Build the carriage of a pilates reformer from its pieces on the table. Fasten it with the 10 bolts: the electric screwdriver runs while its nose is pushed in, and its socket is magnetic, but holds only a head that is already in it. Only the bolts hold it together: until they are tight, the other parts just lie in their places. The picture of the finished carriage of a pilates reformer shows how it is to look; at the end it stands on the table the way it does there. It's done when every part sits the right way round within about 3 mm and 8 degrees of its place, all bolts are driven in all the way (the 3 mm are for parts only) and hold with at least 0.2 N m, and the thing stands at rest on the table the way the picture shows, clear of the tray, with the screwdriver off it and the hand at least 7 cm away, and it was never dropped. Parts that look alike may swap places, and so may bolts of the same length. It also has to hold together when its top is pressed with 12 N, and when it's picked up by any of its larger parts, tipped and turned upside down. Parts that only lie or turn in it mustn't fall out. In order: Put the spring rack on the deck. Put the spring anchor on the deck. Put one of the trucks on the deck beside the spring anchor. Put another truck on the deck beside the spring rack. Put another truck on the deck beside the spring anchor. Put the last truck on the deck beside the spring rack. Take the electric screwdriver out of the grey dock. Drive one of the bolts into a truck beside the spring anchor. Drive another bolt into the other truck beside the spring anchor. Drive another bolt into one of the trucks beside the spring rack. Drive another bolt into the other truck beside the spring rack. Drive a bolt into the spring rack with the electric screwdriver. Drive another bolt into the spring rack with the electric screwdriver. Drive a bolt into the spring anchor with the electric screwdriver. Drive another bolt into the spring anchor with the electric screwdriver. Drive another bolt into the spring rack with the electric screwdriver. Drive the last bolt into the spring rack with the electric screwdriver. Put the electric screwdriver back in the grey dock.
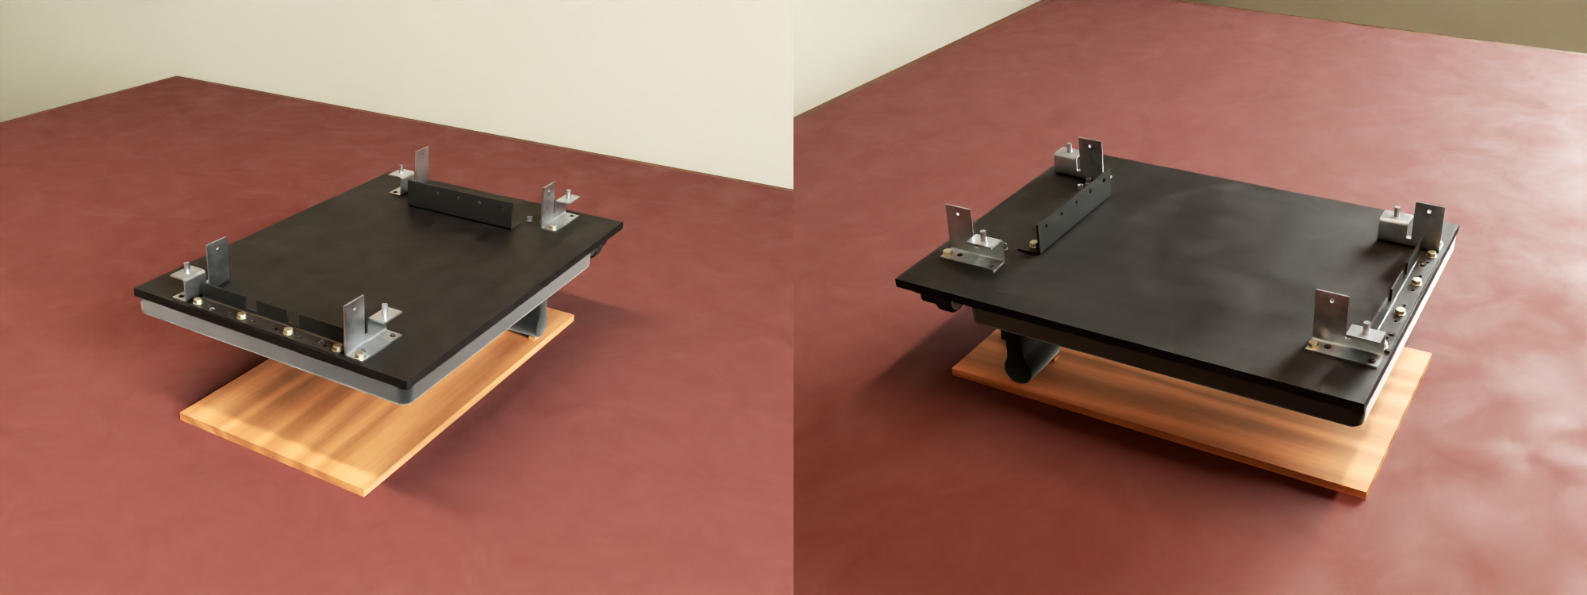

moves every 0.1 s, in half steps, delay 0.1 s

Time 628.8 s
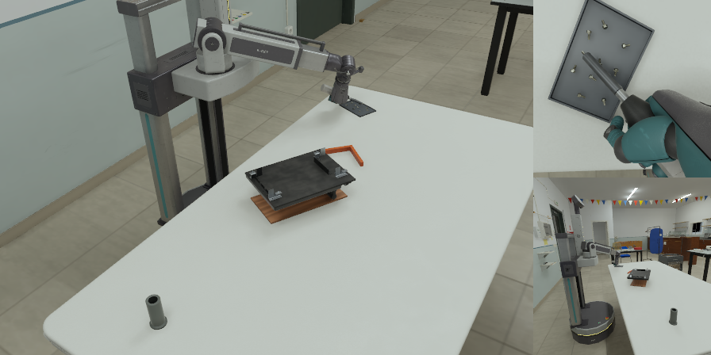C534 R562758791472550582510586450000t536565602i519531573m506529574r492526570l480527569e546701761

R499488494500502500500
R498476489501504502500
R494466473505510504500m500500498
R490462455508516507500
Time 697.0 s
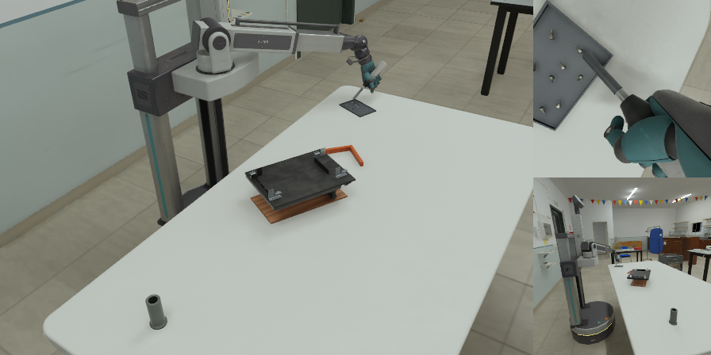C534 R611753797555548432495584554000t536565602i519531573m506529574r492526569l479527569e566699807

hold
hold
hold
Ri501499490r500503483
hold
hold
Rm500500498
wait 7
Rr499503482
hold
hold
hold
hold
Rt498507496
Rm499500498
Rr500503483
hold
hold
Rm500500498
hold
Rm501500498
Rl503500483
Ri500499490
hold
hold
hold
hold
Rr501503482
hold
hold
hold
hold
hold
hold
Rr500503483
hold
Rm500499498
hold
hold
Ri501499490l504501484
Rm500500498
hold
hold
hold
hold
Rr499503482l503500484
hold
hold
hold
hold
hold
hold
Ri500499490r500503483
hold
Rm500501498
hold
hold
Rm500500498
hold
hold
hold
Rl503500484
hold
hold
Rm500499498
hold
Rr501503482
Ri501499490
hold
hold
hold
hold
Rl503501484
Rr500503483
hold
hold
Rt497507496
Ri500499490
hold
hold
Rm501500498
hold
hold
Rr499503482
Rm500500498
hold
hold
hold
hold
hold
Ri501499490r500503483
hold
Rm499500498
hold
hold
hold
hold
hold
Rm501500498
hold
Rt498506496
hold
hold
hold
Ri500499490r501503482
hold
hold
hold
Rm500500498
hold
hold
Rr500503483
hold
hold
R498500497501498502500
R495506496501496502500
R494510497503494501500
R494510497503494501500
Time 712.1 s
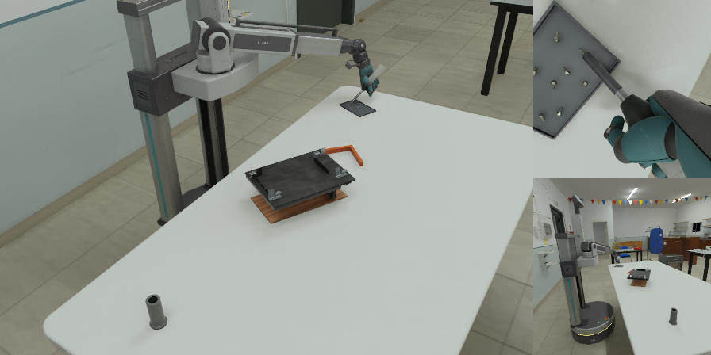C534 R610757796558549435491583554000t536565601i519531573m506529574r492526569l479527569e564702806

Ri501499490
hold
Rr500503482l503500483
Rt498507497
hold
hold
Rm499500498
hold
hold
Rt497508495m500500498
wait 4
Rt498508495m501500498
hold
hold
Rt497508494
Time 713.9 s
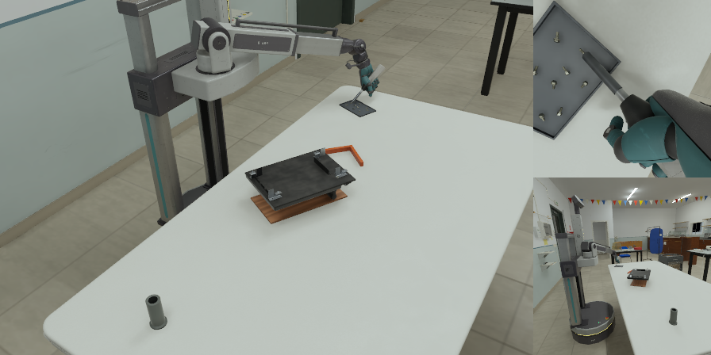C534 R610757796558549435491583554000t537565602i519531573m506529574r492526569l479527569e564702806

hold
Rr499503483
Ri500499490
hold
Rt498507496m500500498
hold
hold
hold
Rt497507496r500503482
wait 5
Rl504501483
hold
R495500496502498499500m499500498
R487500494502496499500r501503483
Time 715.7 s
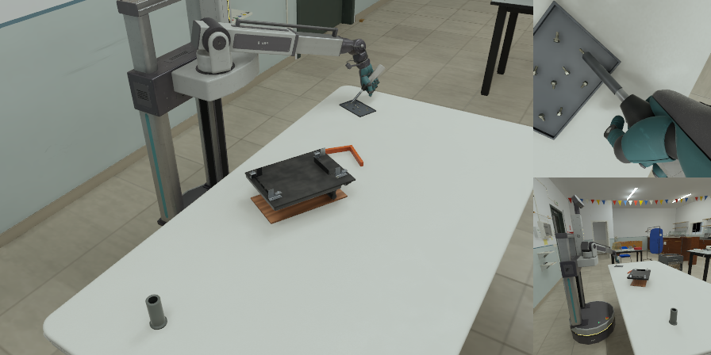C534 R610757796558549435491583554000t536566601i519531573m506529574r492526569l480527569e564702806

R483500494501494497500l503500483
R483500494501494497500m500500498l504501483
R483500494
R481500490l503500484
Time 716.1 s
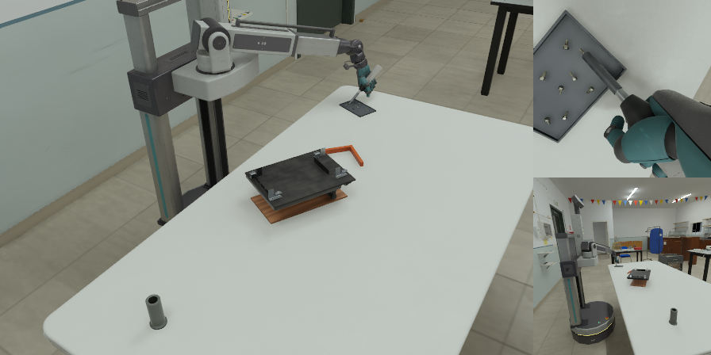C534 R607757796560549437489584554000t536566601i519531573m505529574r492526569l479527569e560702804

R479500491
R479500491
R482500492m501500498
R485500490r500503482
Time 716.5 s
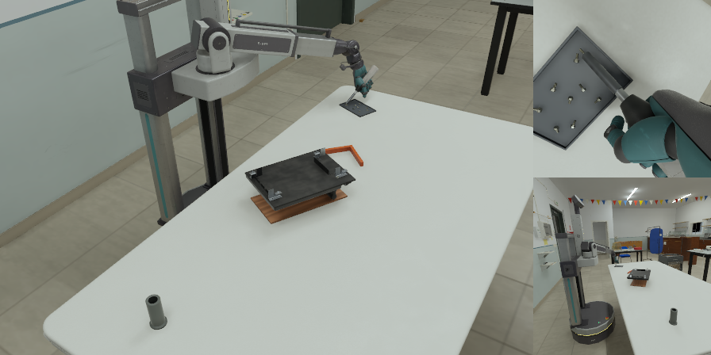C534 R602757794560549437489584554000t536566601i519531573m505529574r492526569l479527569e556702803

R492500493
hold
hold
Ri501499491
hold
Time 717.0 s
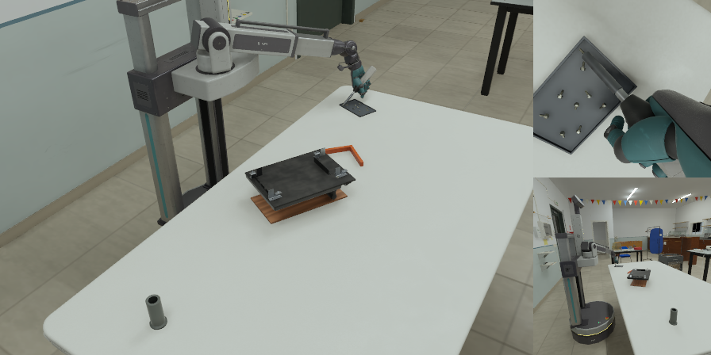C534 R600758793560549437489584554000t536566601i519531574m506529574r492526569l479527569e554702802

hold
hold
hold
Rm500500498
hold
hold
hold
hold
hold
hold
hold
Rt498507496
hold
hold
hold
Rm499500498r499503482
Ri500500491
hold
hold
hold
Rm501500498
Rr500503482
Ri501499491
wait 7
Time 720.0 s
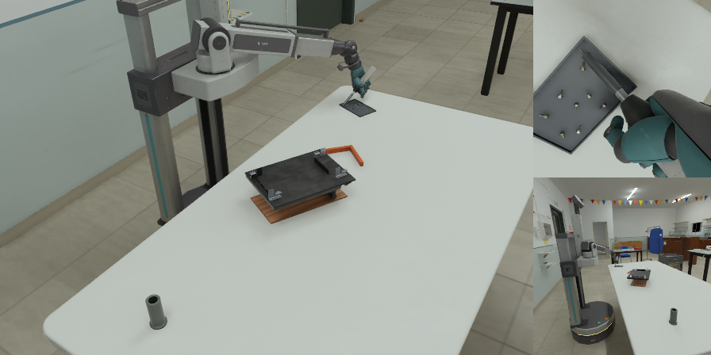C534 R600758793560549437489584554000t537565602i519532573m506529574r492526569l479527569e554702802

Rr501503482
hold
hold
hold
hold
Rm500499498
Rl504500483
Ri500499491
Rr500503482
hold
Rm500500498
hold
hold
Rl503500484
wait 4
Rt497507496
Ri501498491
hold
hold
Rm500501498
hold
Rr499503483
hold
hold
Ri500499491m500500498
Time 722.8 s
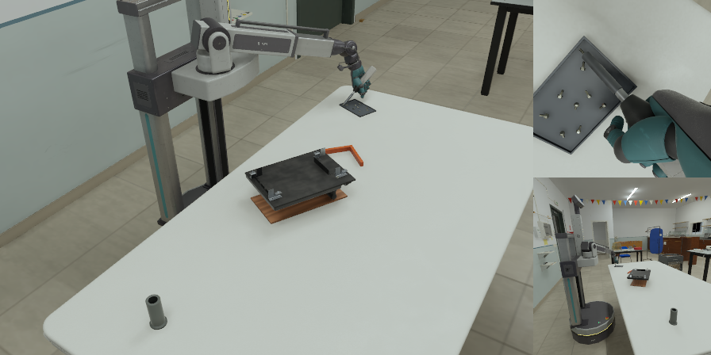C534 R600758793560549437489584554000t536565602i519531574m505529574r491526569l479527569e554702802

hold
hold
Rr500503482
Rm500499498
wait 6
Rr501503482
Ri501499491
hold
hold
Rm500500498
Rt498507496
hold
hold
hold
R498498497
R494498494r500503482
R498504497498500504500
R503514498490500515500
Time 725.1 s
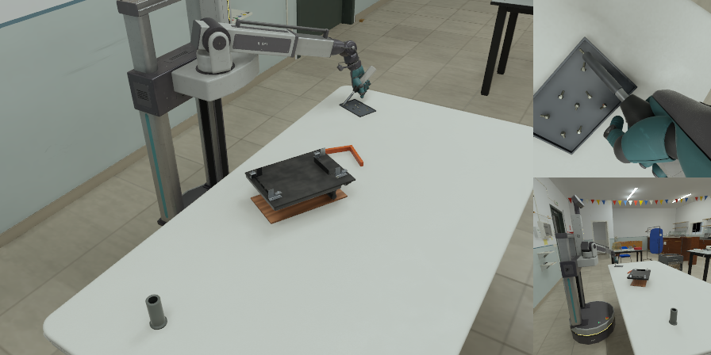C534 R599757793560549437489584554000t537565602i519531574m505529574r492526569l479527569e553702802

R507524500487500521500
R505526501486500524500
R502520503499494522500
R500512504513488515500
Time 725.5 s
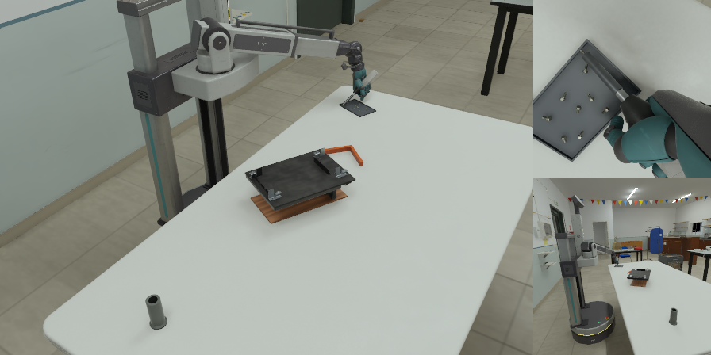C534 R600762794553551432476586546000t537565602i519531574m505529574r492526569l479527569e561705807

R499502498509494504500
R498496492493504492500
R497492488482512485500m501500498
R497488488478514482500
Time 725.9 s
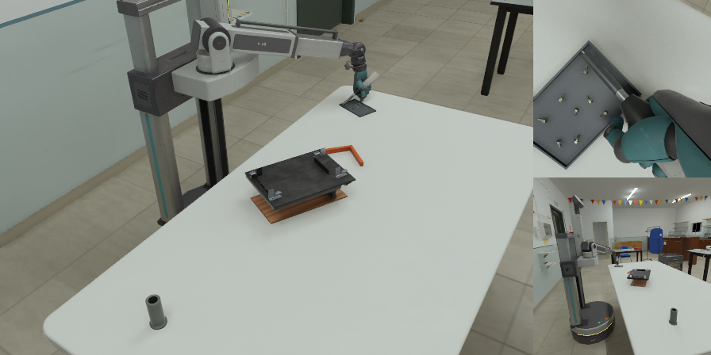C534 R600763794551555434470583546000t537565602i519531574m505529574r492526569l479527569e564706806

R498494492491506492500
R497502499508492502500
R499502503515490505500i500499491
R504498502
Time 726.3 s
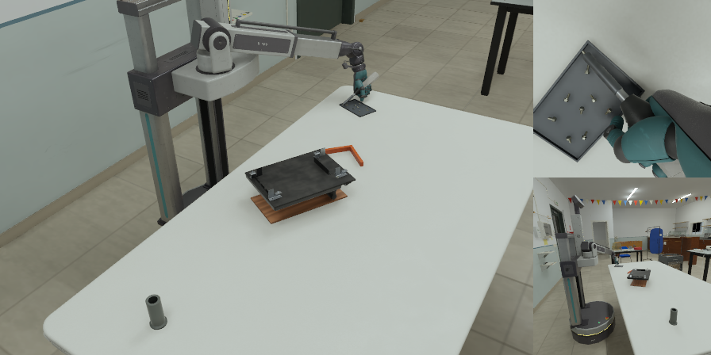C534 R600762793550548428476587542000t537565602i519531574m506529574r492526569l479527569e563707809

R512490505m500500498
R518480508
R520478511502498499500
R518480511
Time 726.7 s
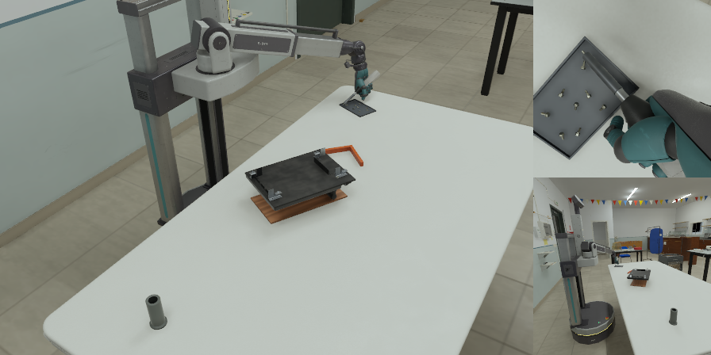C534 R602761795551551431474586544000t537565602i519531574m506529574r492526569l479527569e565705809

R510486506
R505494501
Rm499500498
hold
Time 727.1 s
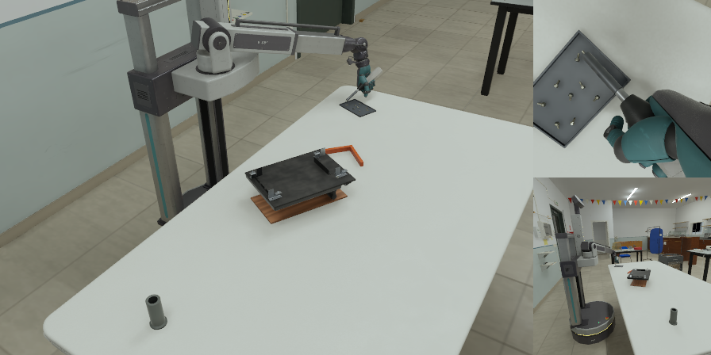C534 R605758796552551431474586544000t537565602i519531574m506529574r492526569l479527569e567702810

hold
Rr499503483
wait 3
Ri501499490m501501498r500503483
hold
hold
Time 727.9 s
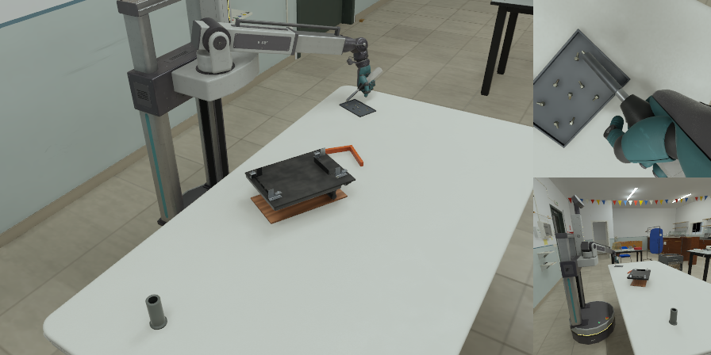C534 R605758796552551431474586544000t537565602i519531574m505529574r491526569l479527569e567703810

Rm500500498
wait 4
Rm500499498
hold
Ri500499490
Rt497507496r500503483
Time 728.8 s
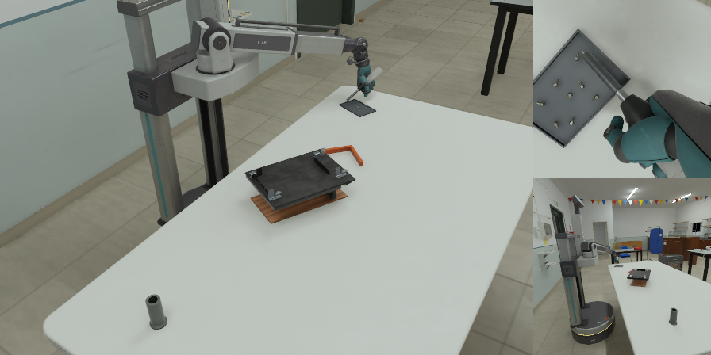C534 R605758796552551431474586544000t537565602i519531574m505529574r492526569l479527569e567703810

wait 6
Rr501503483
hold
hold
hold
hold
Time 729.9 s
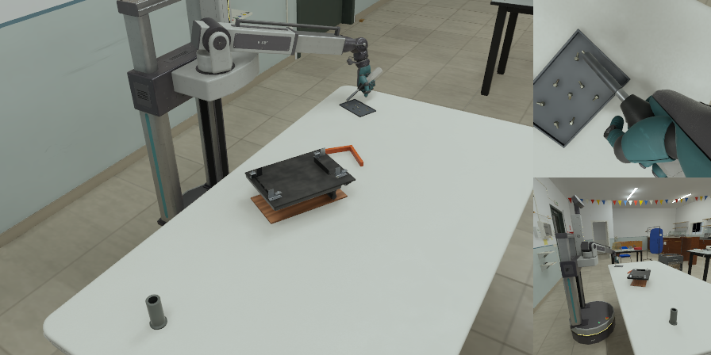C534 R605758796552551431474586544000t536565602i519531574m505529574r492526569l479527569e567703810

hold
hold
hold
Rr500503482
Ri501499490
hold
hold
Rm501500498
Rt498506496
hold
hold
Rm500500498
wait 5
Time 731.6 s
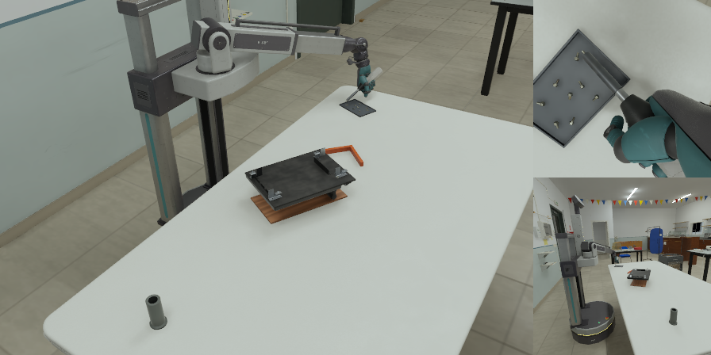C534 R605758796552551431474586544000t537565601i519531574m506529574r492526569l479527569e567703810

Rm499500498r499503483
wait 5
Rt497506497r500503483
Rm501500498
hold
hold
Ri500499490
hold
hold
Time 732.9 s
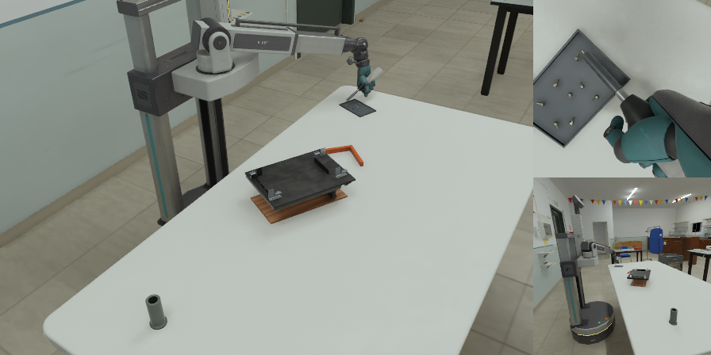C534 R605758796552551431474586544000t536565602i519531574m506529574r492526569l479527569e567703810

Rl504501484
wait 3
Rr501503483
Rm500500498
Rl503500484
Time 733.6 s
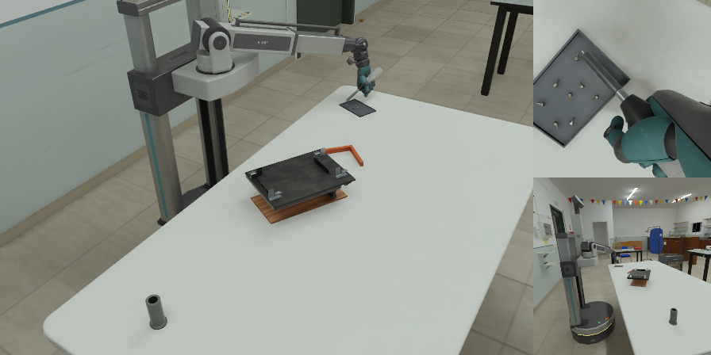C534 R605758796552551431474586544000t536565602i519531573m506529574r492526569l480527569e567703810

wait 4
Rr500503482
hold
hold
Rm499500498
hold
hold
hold
Rt498507496
Rm501500498
hold
Ri501499491
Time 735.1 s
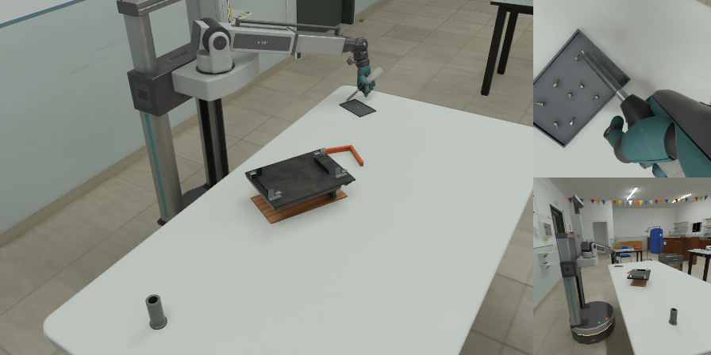C534 R605758796552551431474586544000t537565602i519531574m506529574r492526569l479527569e567703810

hold
hold
hold
hold
Rr499503483
hold
hold
hold
hold
hold
Rr500503483
hold
hold
Ri500499490
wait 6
Rm499500498
hold
Ri501499490r501503482
hold
Rm500500498
hold
Rm501500498
hold
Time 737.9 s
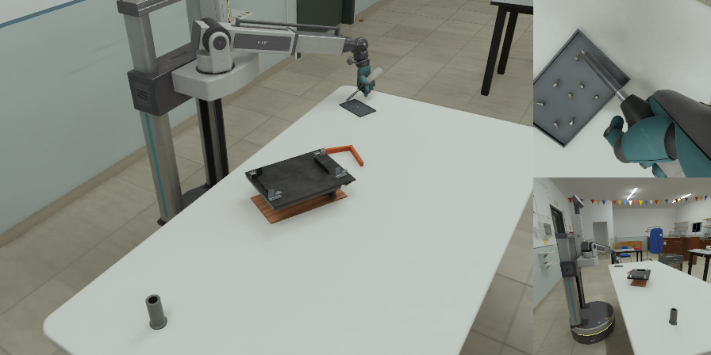C534 R605758796552551431474586544000t537565602i519531574m505529574r492526569l479527569e567703810

hold
hold
Rr500503483
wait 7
Ri500499490
hold
hold
hold
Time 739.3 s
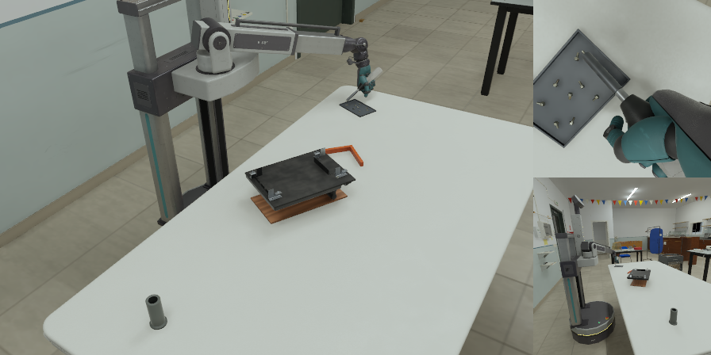C534 R605758796552551431474586544000t537565602i519531574m506529574r492526569l479527569e567703810

Rr499503482
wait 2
R500494496
R499484491502502499500t497507495
R496476481499506498500l503501484
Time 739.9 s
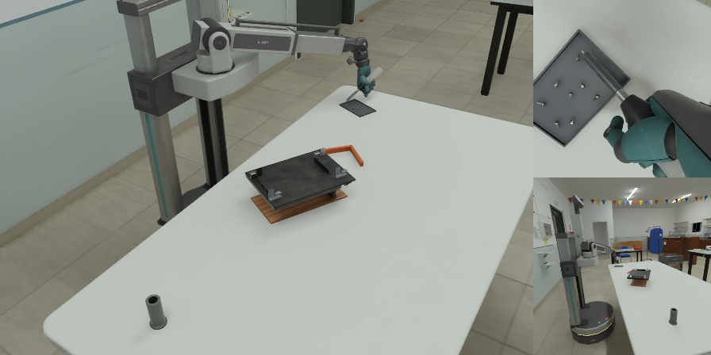C534 R605758796552551431474586544000t537565602i519531574m506529574r491526569l479527569e567702810

R493472460497514495500
R489472437493520492500m499500498r500503483
R483470419491526489500
R479470413489530485500t497506497
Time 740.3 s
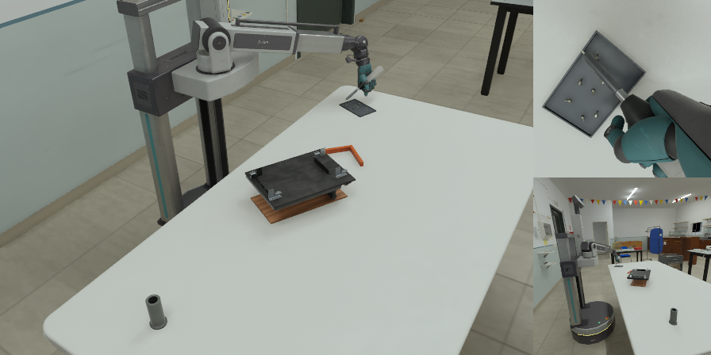C534 R603752786546546424483589543000t536566601i519531574m505529574r491526569l479527569e566699805

R479470408487532485500m500500498
R476470407487532485500
R473470405488534486500i501499490
R471470406488534486500
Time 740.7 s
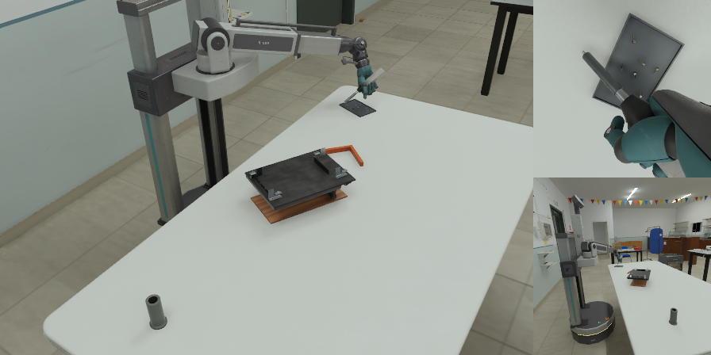C534 R597746766531534411503593536000t536565602i519531574m505529574r491526569l479527569e562697795

R470470409488532486500m501500498
R469470410487532485500
R467470411487534485500t498506497r501503483
R466472413487534485500
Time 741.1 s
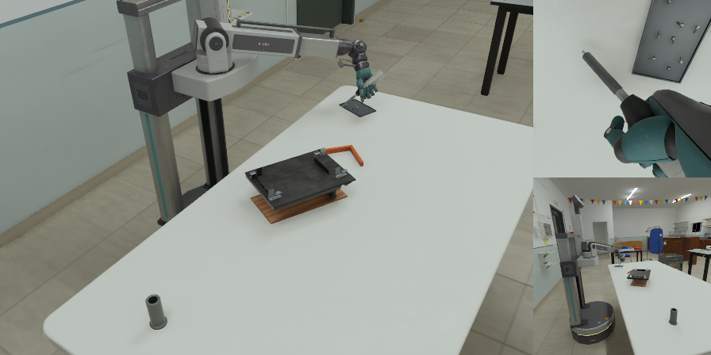C534 R590739747512522403520595524000t536565602i519531574m506529574r492526569l479527569e559695784

R464472414488532486500
R463470415488532486500
R461468416488532486500
R460470419488532484500
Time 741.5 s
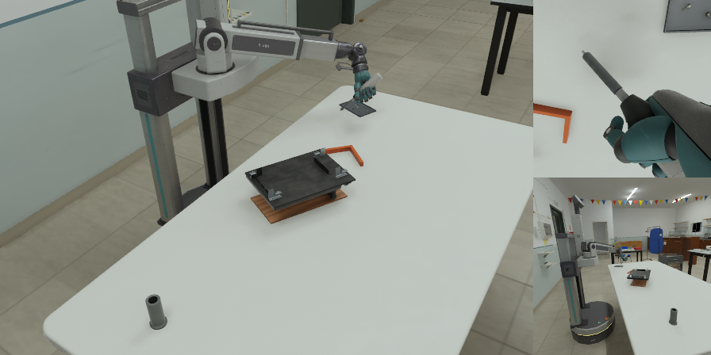C534 R582733729490513401534594509000t536565602i519531573m506529574r492526569l479527569e557694772

R458470420488534484500
R458472423487534485500m500500498
R458474423488532486500r500503482
R457474426488532486500
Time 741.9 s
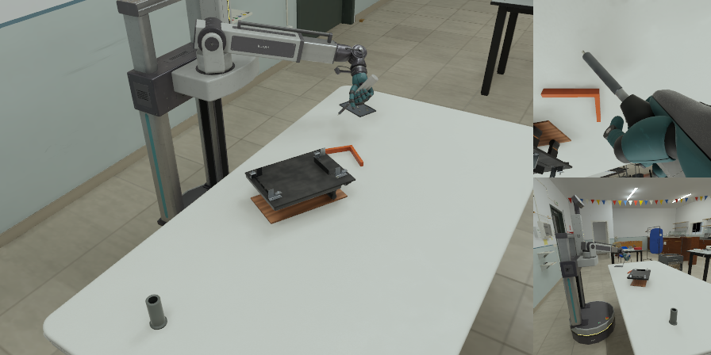C534 R572727712467506406544589490000t536565602i519531573m506529574r492526569l479527569e555692760

R456472428487532485500
R457472430487532485500
R457472433488532484500t498507496
R457474433488532484500
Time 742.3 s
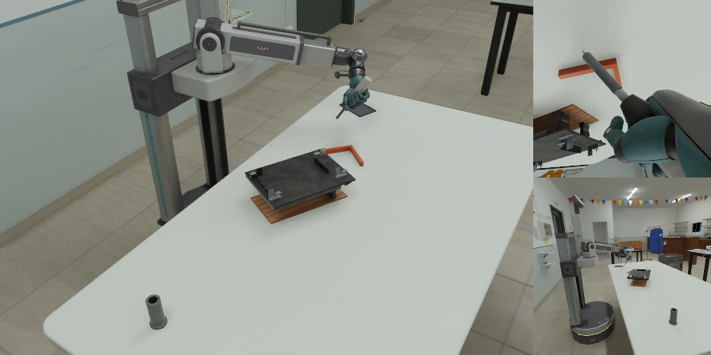C534 R562721697447502415549582471000t536565602i519531573m506529574r492526569l479527569e553691748

R455476434488532486500
R454476436488532486500
R455476438488534484500
R456478440488534484500
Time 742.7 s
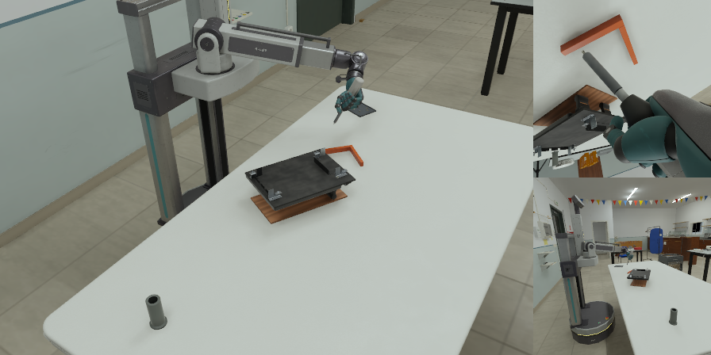C534 R551716685428501430548574452000t537565602i519531573m506529574r492526569l479527569e552688736

R457480442487532485500
R456480444488532486500r499503483
R457482446488532484500t497507495m499500498
R457484446488532484500
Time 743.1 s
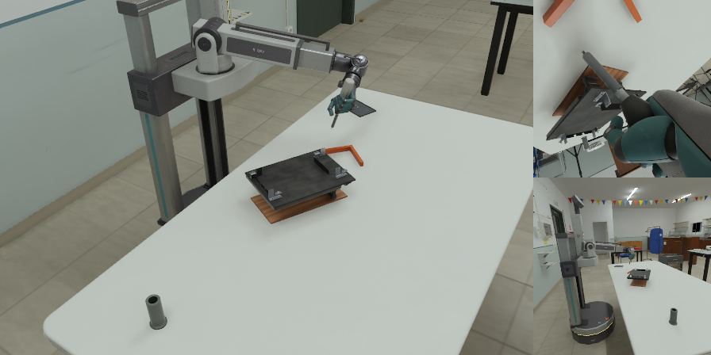C534 R541712674414504449541563434000t537565602i519531573m506529574r492526569l479527569e550686722

R458484448487532485500i500499490
R461484449487532485500
R463484452488530486500m500500498
R465486456489528485500r500503483
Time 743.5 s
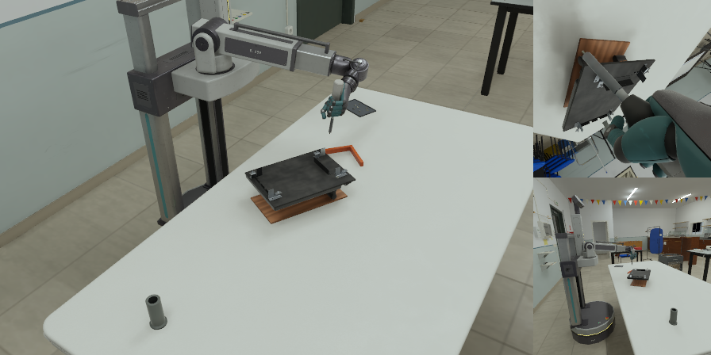C534 R532709664405510471530552420000t536566601i519531573m505529574r491526569l479527569e549683709

R472488463490524487500m501500498
R478492469492520491500t498506497
R484494477493516492500
R490496483496510493500
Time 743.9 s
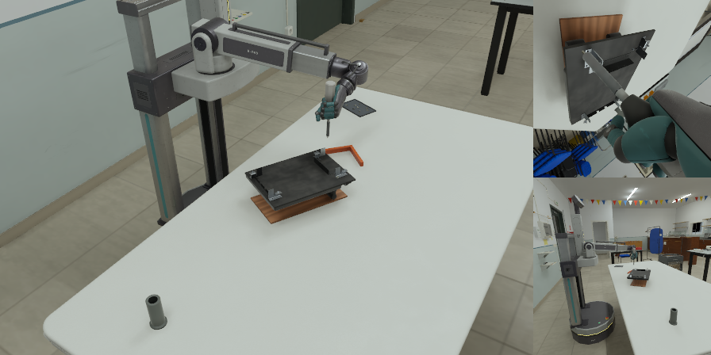C534 R526707657402516486519544412000t537566601i519531573m506529574r492526569l479527569e547681698

R495496491
hold
R499498498499500498500
hold
hold
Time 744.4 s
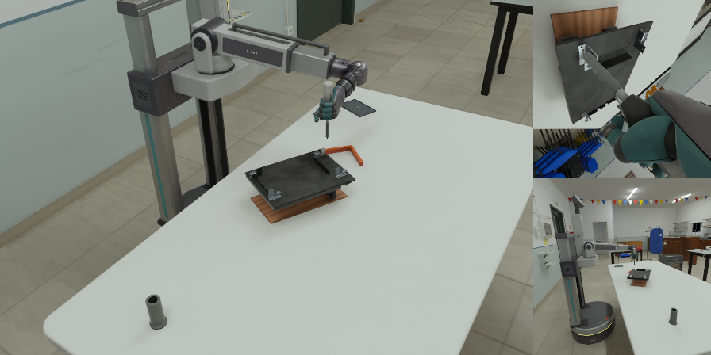C534 R525707656402517489517542411000t537565602i519531573m506529574r492526569l479527569e547680695

R502498499501500497500
hold
hold
R499500498
hold
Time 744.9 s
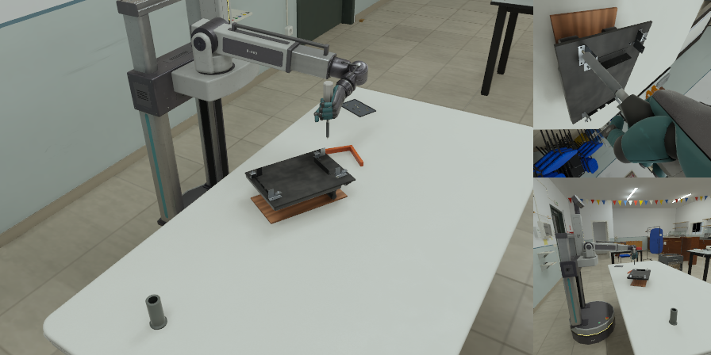C534 R525707656402518489517542411000t537565602i519531573m506529574r492526569l479527569e547680695

Rr501503483
hold
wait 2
Ri501499491
hold
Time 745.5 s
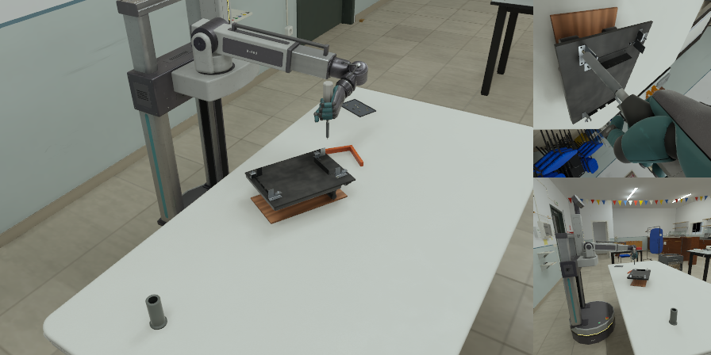C534 R525707656402518489517542411000t537565602i519531573m506529574r492526569l479527569e547680695

Rr500503483
hold
hold
Rl503500483
hold
Rm499499499
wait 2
Rm500500498
hold
Rr499503483
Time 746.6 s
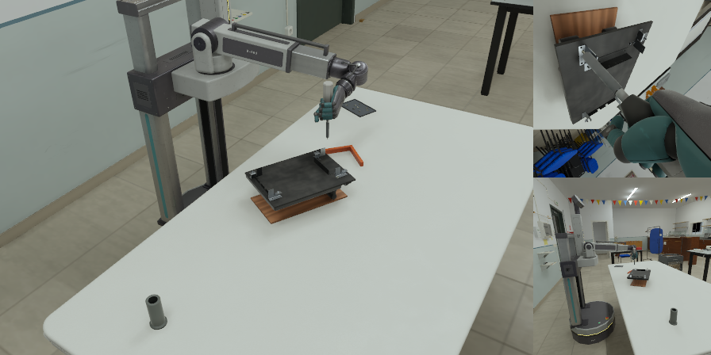C534 R525707656402518489517542411000t537565602i519531574m505528574r492526569l479527569e547680695

Rt497506497l504501483
hold
Rm501500498
hold
Rl504500484
Ri500499490l503500484
Rl504501484
Rt497507496r500503483l503500484
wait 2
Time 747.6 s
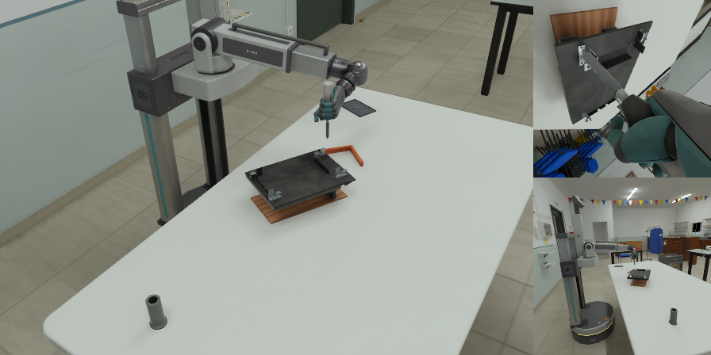C534 R525707656402518489517542411000t536565602i519531573m506529574r492526569l479527569e547680695

hold
Rm500501499
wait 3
Rm500500498
hold
hold
Rt498507495
hold
Rr501503482
hold
Rm500499498
hold
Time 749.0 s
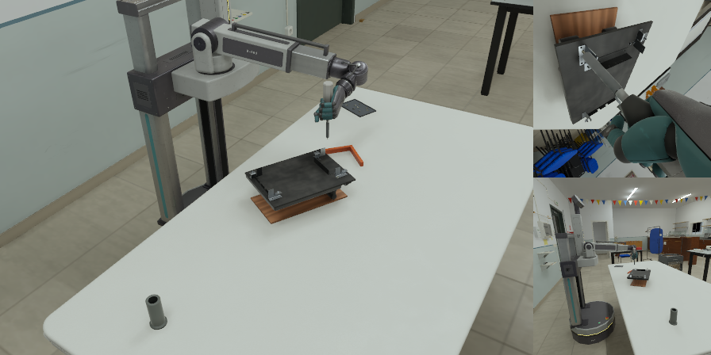C534 R525707656402518489517542411000t537566601i519531573m506529574r492526569l479527569e547680695

hold
hold
Rt497506497r500503483
hold
hold
Ri501499491m500500498
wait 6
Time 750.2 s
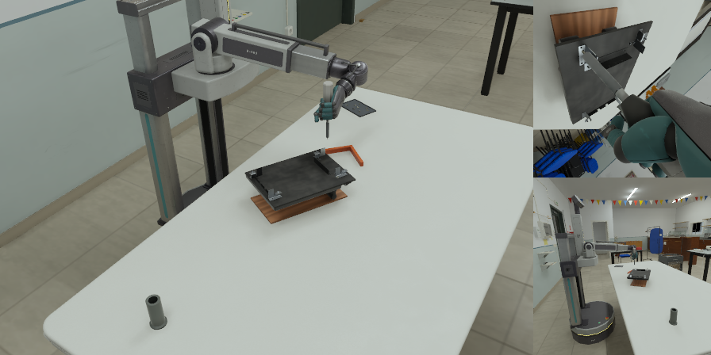C534 R525707656402518489517542411000t536565602i519531574m505529574r492526569l479527569e547680695

hold
hold
Rr499503482
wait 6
Rt498506497r500503483l504501484
hold
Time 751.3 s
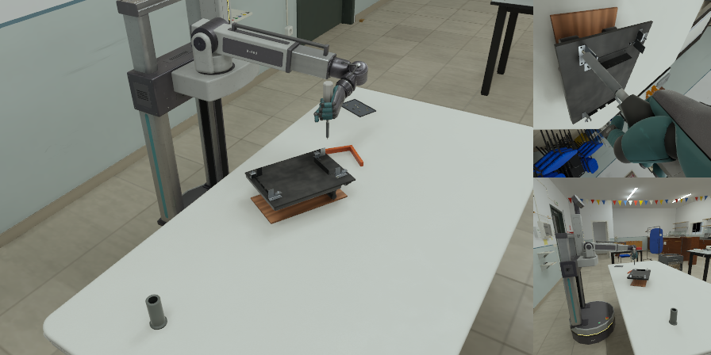C534 R525707656402518489517542411000t536565602i519531574m505529574r491526569l479527569e547680695

hold
Rt498506496
Ri500499491
hold
Rm501501498l503501484
hold
Rl503500484
hold
Rl503500485
Rm500500498
hold
